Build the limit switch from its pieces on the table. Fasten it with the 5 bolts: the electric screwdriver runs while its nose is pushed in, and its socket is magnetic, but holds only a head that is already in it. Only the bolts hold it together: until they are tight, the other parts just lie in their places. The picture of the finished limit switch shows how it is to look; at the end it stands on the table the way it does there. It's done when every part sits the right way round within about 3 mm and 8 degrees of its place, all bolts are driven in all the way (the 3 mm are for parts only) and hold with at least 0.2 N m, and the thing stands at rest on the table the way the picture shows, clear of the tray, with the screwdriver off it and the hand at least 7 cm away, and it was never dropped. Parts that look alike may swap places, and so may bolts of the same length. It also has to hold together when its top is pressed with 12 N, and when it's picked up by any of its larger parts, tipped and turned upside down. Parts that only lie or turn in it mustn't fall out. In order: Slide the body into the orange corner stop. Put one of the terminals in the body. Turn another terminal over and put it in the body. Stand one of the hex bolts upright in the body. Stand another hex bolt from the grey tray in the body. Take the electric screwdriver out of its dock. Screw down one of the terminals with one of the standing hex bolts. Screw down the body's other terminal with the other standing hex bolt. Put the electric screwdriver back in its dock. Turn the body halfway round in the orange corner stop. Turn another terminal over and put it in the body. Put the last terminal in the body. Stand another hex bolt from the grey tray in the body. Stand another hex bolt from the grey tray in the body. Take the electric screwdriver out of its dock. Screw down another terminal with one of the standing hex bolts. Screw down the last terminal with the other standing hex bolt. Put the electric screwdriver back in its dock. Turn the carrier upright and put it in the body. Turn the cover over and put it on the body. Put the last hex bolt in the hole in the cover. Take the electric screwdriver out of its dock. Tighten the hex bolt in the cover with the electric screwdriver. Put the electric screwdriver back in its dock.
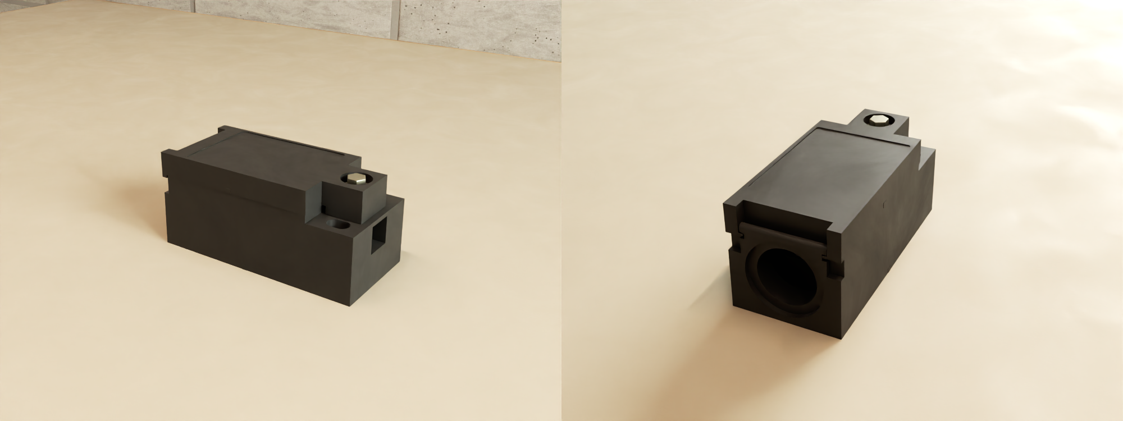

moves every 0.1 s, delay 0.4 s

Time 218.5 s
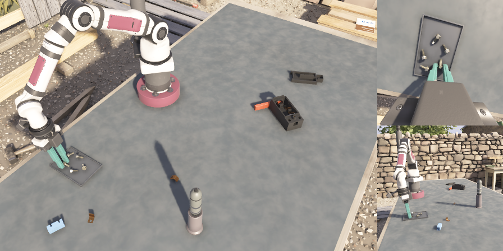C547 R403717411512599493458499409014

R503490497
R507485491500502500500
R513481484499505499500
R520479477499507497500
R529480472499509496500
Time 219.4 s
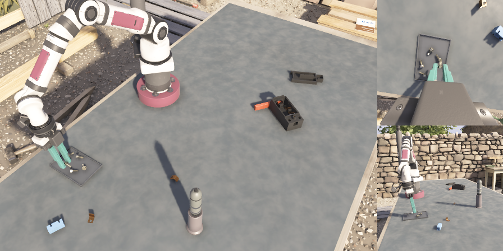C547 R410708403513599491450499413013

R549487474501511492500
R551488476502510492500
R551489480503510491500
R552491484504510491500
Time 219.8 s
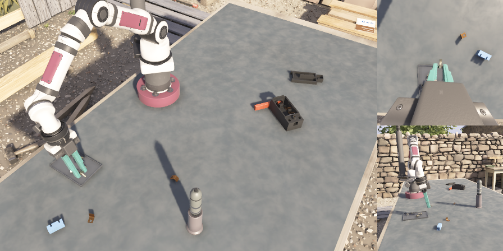C547 R427701390520597489437504422013

R553492487505510491500
R554492490506509491500
R555492492507509491500
R556492494508509491500
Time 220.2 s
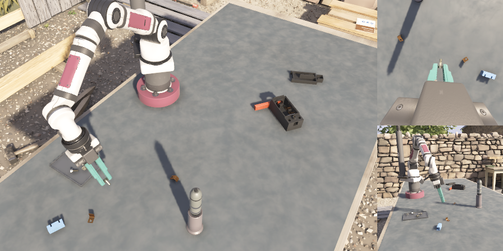C547 R449697381529595489427514433013

R556493496509508491500
R557495500510508492500
R556496504510508492500
R555497507511508492500
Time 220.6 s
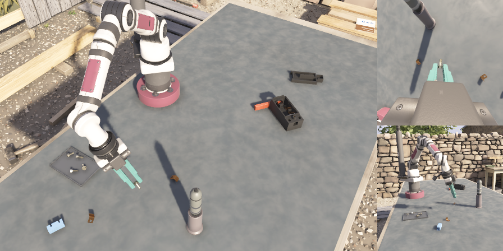C547 R472693376538592493421529446013

R555497509513507493500
R554497512514507494500
R553499516514507494500
R553500519515507495500
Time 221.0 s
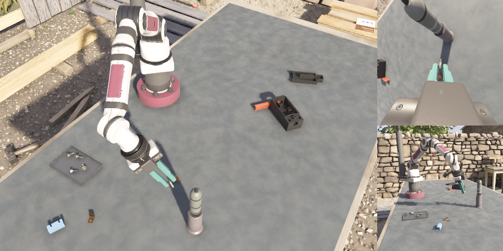C547 R495691377548588501419544461013

R553500520516506496500
R552500522517506496500
R550501524517506497500
R548503527517505498500
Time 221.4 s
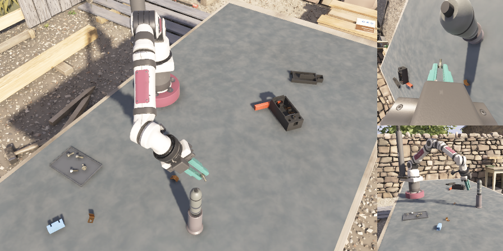C547 R518690382555583513420556479013

R546503531518505499500
R544503533519505500500
R543504534520505502500
R542504535520504503500
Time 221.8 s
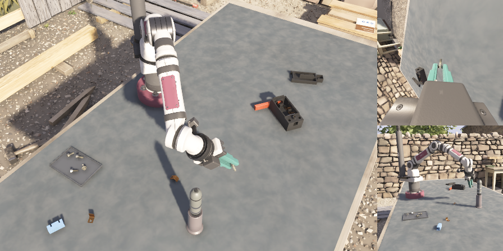C547 R540690392560576527421562501013

R541504537520504503500
R539504540520503504500
R538504542520503505500
R536506542520503507500
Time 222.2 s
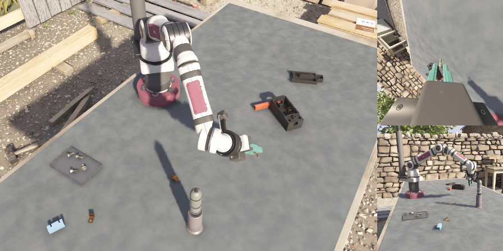C547 R559692406560568542421557523013

R534507542521502508500
R532508543520502508500
R530510543520502509500
R527511542518501510500
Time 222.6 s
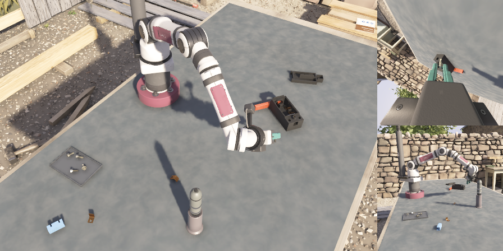C547 R576693423558557558419541541013

R522510539516500509500
R515509531513500507500
R510507521509501505500
R505505512505501503500
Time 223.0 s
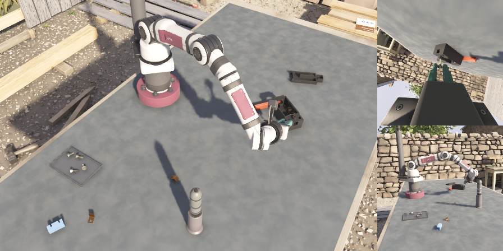C547 R589697441552546572416516551013

hold
hold
hold
hold
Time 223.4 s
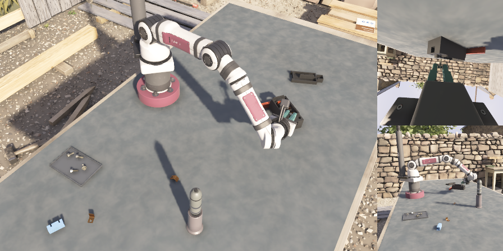C547 R595700453549539578415500553013

R501500500
hold
hold
hold
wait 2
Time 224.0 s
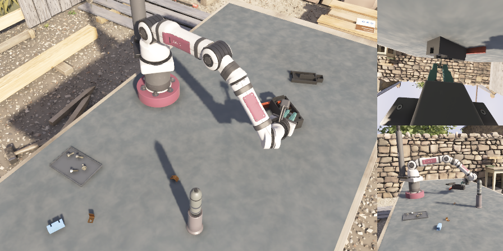C547 R595700453549538579415499553013

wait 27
R501503500501499500500
R502505501502499499500
R502505501
hold
R500501500
hold
hold
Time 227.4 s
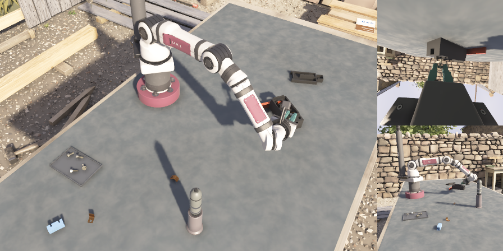C547 R596701454548537580415499552013

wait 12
R500502500
R500503500
R500503500
R500502500
R500503500
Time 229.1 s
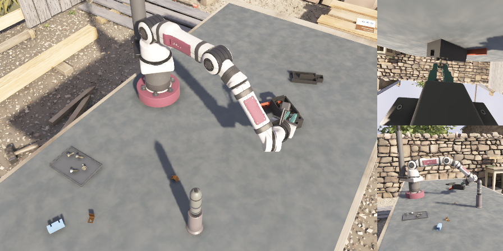C547 R596702454548537580415499552013

R500503500
R500503500
hold
hold
